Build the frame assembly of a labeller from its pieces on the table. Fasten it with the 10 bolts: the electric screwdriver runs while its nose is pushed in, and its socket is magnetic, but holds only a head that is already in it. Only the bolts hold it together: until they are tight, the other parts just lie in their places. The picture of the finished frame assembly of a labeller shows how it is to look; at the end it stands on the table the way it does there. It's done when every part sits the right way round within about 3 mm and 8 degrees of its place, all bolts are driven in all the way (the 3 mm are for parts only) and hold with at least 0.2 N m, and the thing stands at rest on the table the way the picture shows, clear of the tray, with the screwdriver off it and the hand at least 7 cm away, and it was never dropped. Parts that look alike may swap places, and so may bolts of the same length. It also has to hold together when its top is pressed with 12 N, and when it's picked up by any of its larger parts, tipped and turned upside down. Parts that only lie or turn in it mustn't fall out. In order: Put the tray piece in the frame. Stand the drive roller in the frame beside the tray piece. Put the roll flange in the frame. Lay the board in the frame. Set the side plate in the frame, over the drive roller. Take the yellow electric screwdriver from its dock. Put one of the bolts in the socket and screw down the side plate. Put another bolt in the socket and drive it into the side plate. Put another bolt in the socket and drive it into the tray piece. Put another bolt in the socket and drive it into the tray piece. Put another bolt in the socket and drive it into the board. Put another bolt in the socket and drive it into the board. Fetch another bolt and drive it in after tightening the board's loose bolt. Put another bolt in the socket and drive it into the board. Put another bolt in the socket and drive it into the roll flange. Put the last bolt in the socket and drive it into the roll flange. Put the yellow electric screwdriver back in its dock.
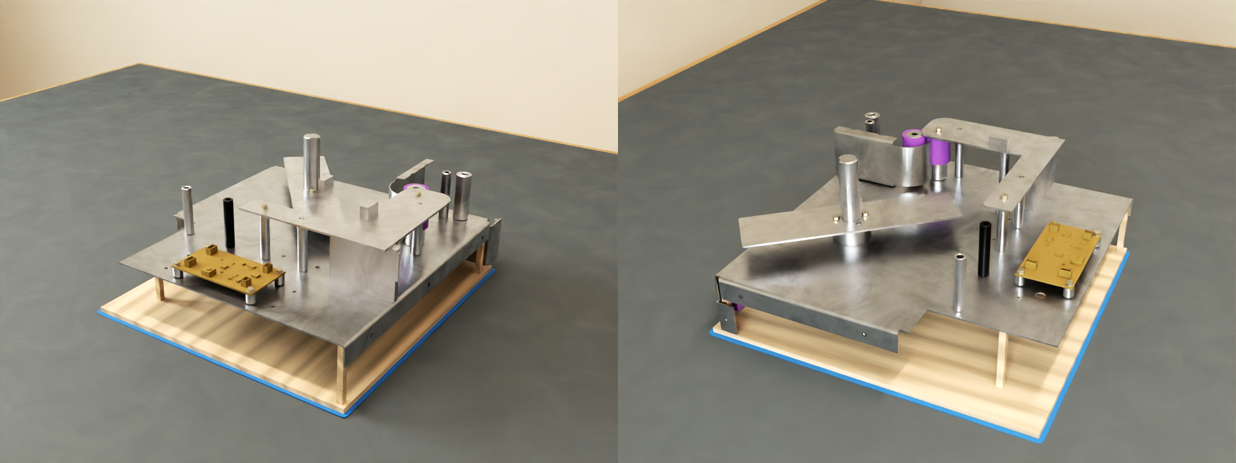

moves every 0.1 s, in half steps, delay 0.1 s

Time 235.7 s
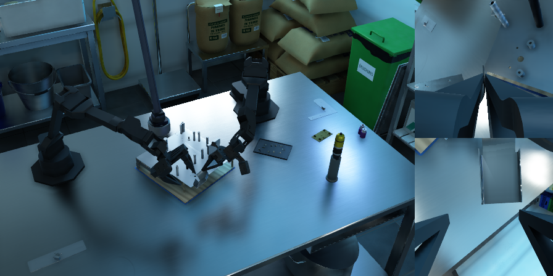C539 R475790541555583489583448521066 L492797567423558476521559578001

R397516382504512526500
R390522389509510527500
R387514394510510525500
R382510400510510525500
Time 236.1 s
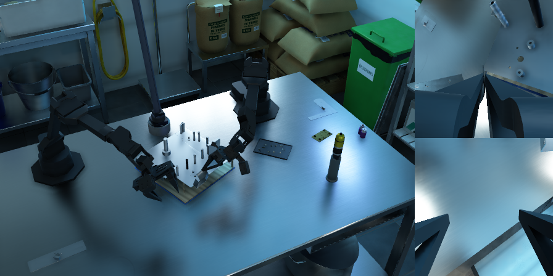C539 R458795524541591490591461514066 L492797567423558476521559578001

R377508407512510524500
R372506416512510522500
R369502423514510522500
R364498428516512522500
